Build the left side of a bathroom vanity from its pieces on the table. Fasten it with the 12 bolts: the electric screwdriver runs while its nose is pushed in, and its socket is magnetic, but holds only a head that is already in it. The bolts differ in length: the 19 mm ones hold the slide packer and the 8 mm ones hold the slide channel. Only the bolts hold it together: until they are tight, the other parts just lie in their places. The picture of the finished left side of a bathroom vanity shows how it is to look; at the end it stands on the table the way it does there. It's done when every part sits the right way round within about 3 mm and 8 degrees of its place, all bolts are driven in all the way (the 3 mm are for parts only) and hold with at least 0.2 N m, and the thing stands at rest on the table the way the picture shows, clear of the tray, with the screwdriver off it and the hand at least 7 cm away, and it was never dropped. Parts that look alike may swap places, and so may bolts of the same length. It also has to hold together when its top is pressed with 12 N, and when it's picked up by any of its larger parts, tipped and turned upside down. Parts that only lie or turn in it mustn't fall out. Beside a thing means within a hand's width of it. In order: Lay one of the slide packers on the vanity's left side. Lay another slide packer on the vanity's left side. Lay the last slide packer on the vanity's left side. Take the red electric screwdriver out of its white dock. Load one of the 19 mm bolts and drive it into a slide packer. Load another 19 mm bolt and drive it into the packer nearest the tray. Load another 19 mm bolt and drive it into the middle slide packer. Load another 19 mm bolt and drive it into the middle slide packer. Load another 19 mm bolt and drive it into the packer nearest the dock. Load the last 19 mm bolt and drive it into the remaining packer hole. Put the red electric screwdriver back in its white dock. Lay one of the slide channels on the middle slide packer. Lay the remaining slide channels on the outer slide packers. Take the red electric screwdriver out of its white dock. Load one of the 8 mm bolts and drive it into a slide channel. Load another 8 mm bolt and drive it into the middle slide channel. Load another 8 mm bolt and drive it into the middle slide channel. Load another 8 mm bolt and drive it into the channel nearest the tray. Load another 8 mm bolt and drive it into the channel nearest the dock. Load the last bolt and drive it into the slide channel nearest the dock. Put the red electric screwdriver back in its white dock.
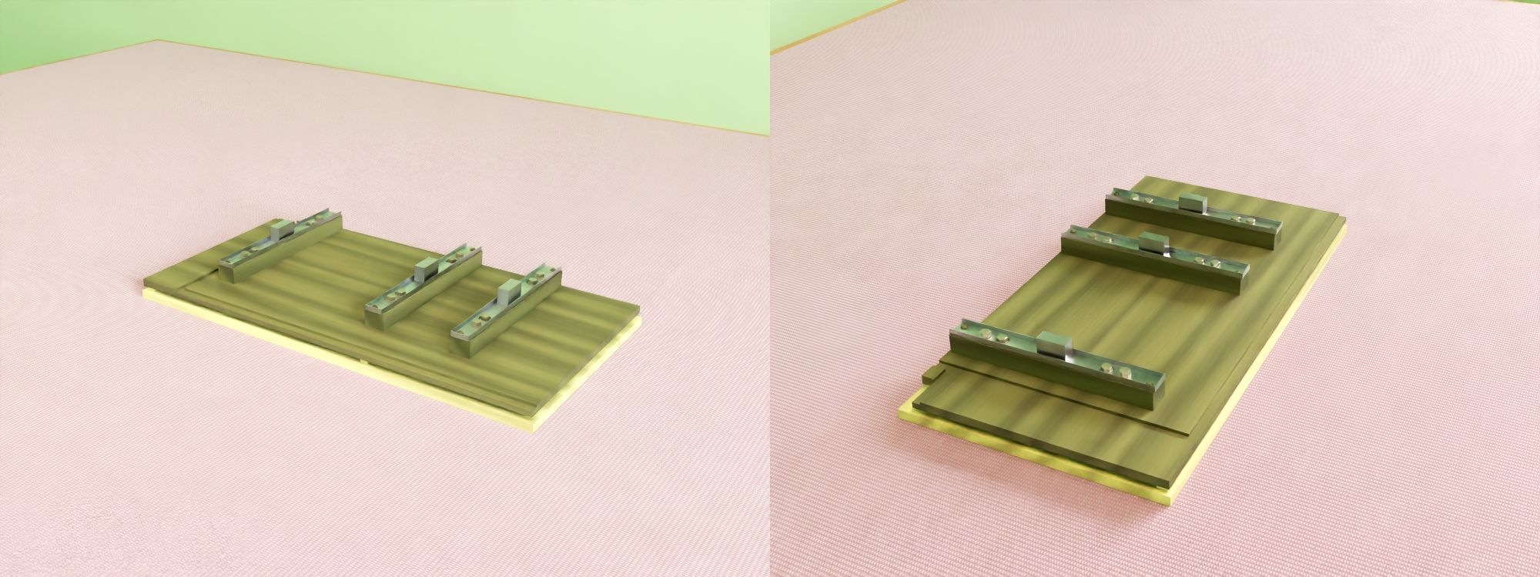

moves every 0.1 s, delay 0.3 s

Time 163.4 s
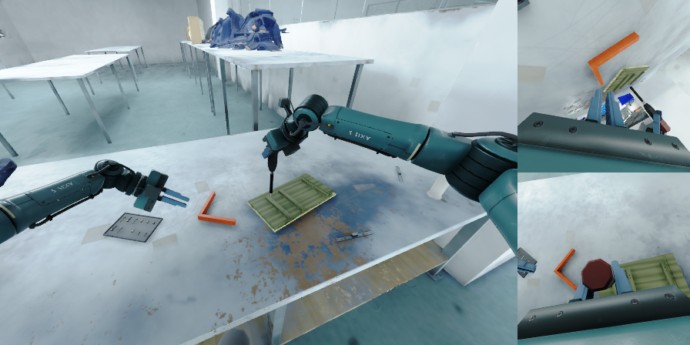C534 R509575387463576553582500557030e589539311 L442606362576564514546433558009e391557281

L448513499509526531500
L448513500506525531500
L451512499502523529500
L454511498500521526500
L464514498498516520500
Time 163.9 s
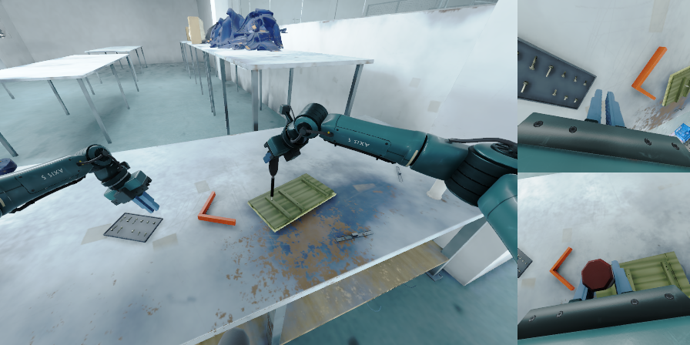C534 R510579387463576553582500557030e589541311 L415613361537593507592463512009e391549283

L474518499498511515500
L488517500499506508500
L496514500
L500508499
hold
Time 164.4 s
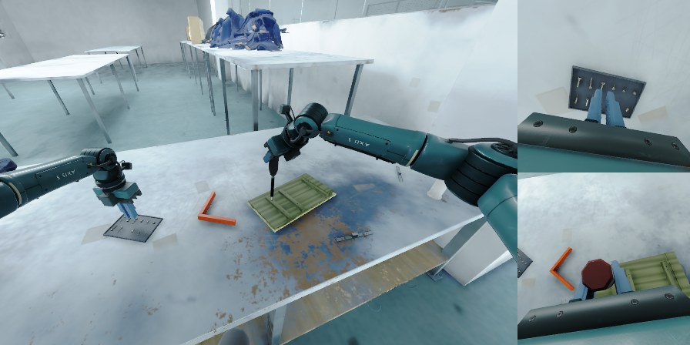C534 R510579387463576553582500557030e589541311 L395621361501600501598499483009e395547287

hold
hold
L500500500
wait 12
L500501500
L500504500
R501501499 L500507499
R501503499 L500507499
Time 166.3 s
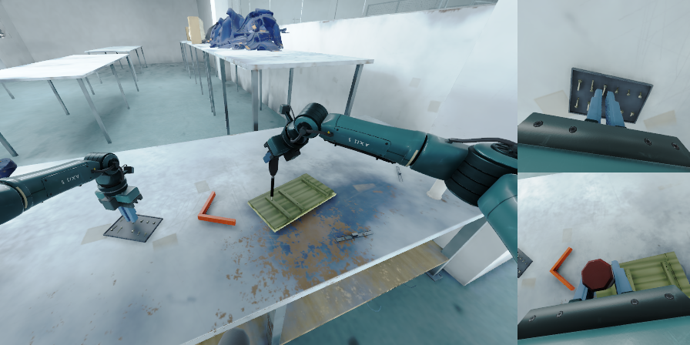C534 R510579387463576553582500557030e589541311 L395623360501600501598499482009e396549288

R501503500 L500506499
R500501500 L500505500
L500504500
hold
hold
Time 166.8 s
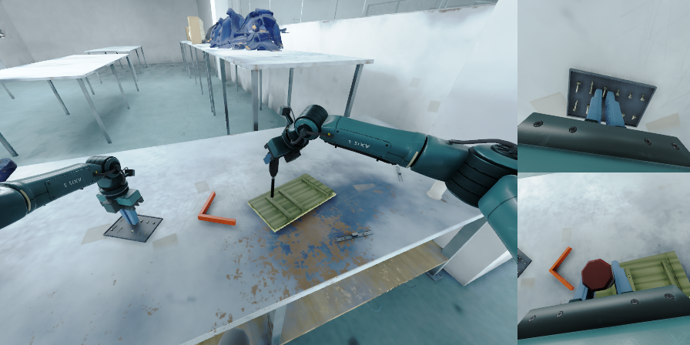C534 R510580387463576553582500557030e589542311 L395626360501600501598499482009e396551288

L500502500500500500491
hold
hold
hold
hold
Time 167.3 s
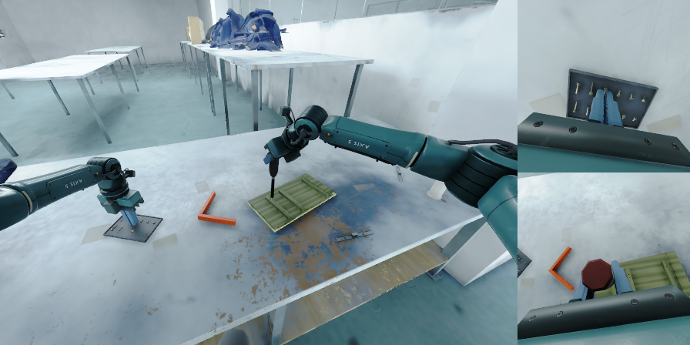C534 R510580387463576553582500557030e589542311 L395627360500600501598500482002e397551288

hold
hold
hold
hold
hold
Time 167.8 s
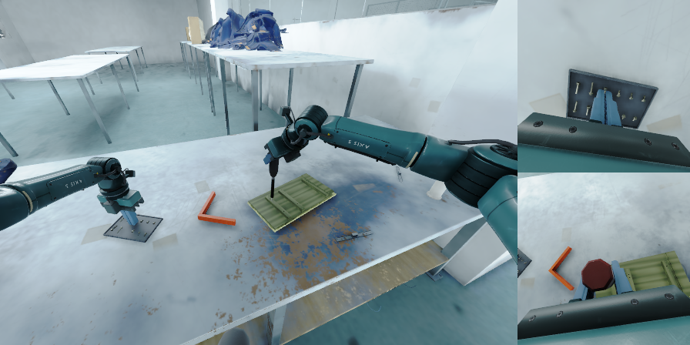C534 R510580387463576553582500557030e589542311 L395627360500600501598500482002e397551288

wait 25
R500501500
R500502500
R500503500
R500503500
R500503500
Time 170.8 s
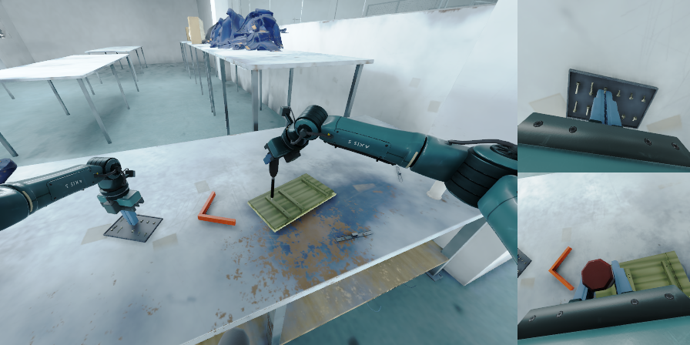C534 R510580387463576553582500557030e589542311 L395627360500600501598500482002e397551288

R500503499
R500503499
R500503500
hold
hold
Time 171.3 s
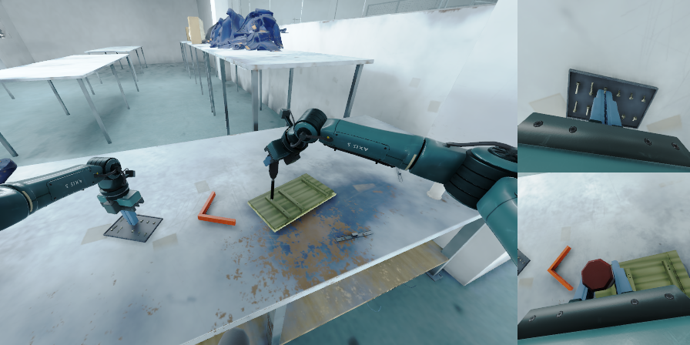C534 R510582387463576553582500557030e589543311 L395627360500600501598500482002e397551288

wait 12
L500501500
R500503500 L501495500
R500506500 L502486500500501500500e495488498
R500507500e500501500 L510475502504503497500
R501507500 L520469503507506493500
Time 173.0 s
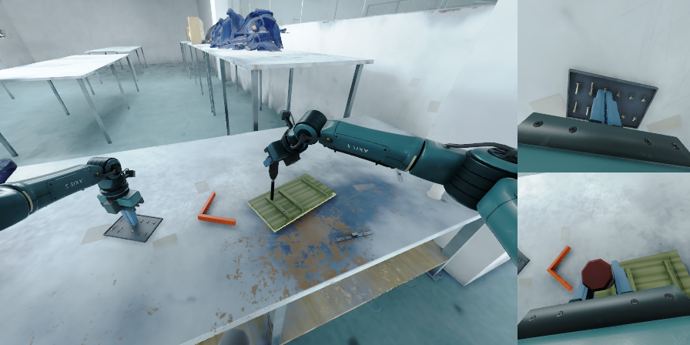C534 R510583387463576553582500557030e590543311 L395627360501600501598500482002e397551288

R500506500 L536472505512510488500
L548482504516513485500
L553488504518515482500
R500506501 L553491504519516481500
L553492505519516482500
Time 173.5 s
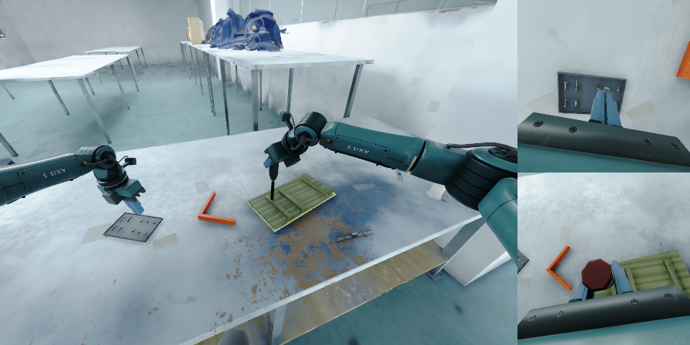C534 R510583387463576553582500557030e590543311 L406614362513598513595492471002e390543284

L553491505519515482500
R500506500 L552491505519515481500
L552491504519515481500
R500507501 L553491503519516482500
L555490502519516482500
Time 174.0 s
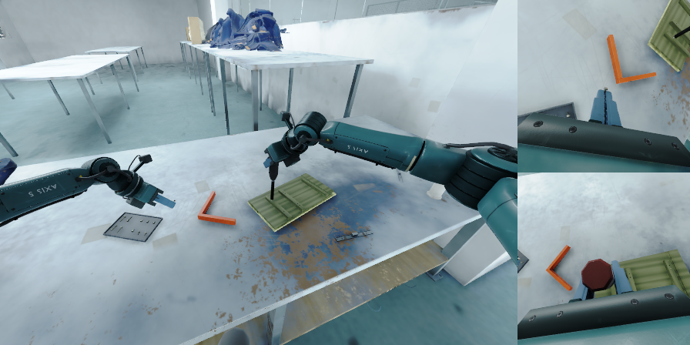C534 R510584387463576553582500557030e590543311 L434609364548580536578479441002e384548275

L553490502519515482500
L551491502519515482500
L548491501519515483500
R500507500 L547490499518514483500
L541490499515512486500
